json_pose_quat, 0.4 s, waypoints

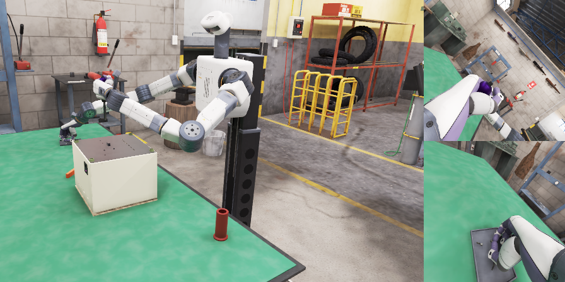R 728 -463 -2, 14 13 -98, 77 -64 3, 0, tips 18 39 105, 19 53 107, 6 44 69, -10 41 61, -22 40 55. L 559 -75 399, -50 -86 9, -86 49 -11, 0, tips 35 -64 103, 20 -37 69, 5 -36 69, -9 -32 65, -22 -30 62. Base. Camera 834 1456 655, -44 -84 -32, -89 45 5
{"right": {"position": [0.728, -0.463, -0.002], "rotation": [0.028, -0.900, -0.426, -0.091], "gripper": 0.000, "thumb": [0.018, 0.039, 0.105], "index": [0.019, 0.053, 0.107], "middle": [0.006, 0.044, 0.069], "ring": [-0.010, 0.041, 0.061], "little": [-0.022, 0.040, 0.055]}, "left": {"position": [0.559, -0.075, 0.399], "rotation": [0.618, 0.303, -0.605, 0.401], "gripper": 0.000, "thumb": [0.035, -0.064, 0.103], "index": [0.020, -0.037, 0.069], "middle": [0.005, -0.036, 0.069], "ring": [-0.009, -0.032, 0.065], "little": [-0.022, -0.030, 0.062]}, "base": [0.000, 0.000, 0.000]}

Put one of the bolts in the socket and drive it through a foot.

{"right": {"position": [0.728, -0.463, 0.005], "rotation": [0.028, -0.900, -0.426, -0.090], "thumb": [0.018, 0.040, 0.105], "index": [0.019, 0.051, 0.106], "little": [-0.021, 0.040, 0.055]}, "left": {"rotation": [0.617, 0.304, -0.606, 0.400], "thumb": [0.034, -0.065, 0.102], "index": [0.021, -0.045, 0.059], "middle": [0.005, -0.046, 0.057], "ring": [-0.010, -0.043, 0.052], "little": [-0.022, -0.041, 0.046]}}
